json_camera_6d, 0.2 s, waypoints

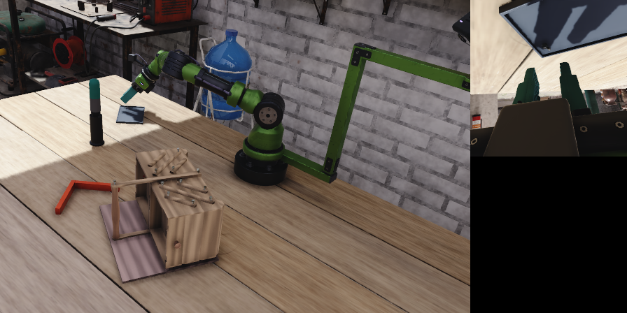R -421 -230 1660, -73 58 35, -4 48 -87, 29. Camera 708, 12 -87 -49
{"arm": {"position": [-0.421, -0.230, 1.660], "rotation": [0.681, 0.653, 0.332, -0.037, 0.483, -0.875], "gripper": 0.029}}

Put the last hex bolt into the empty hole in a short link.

{"arm": {"position": [-0.421, -0.229, 1.661], "rotation": [0.681, 0.653, 0.332, -0.037, 0.483, -0.875], "gripper": 0.009}}
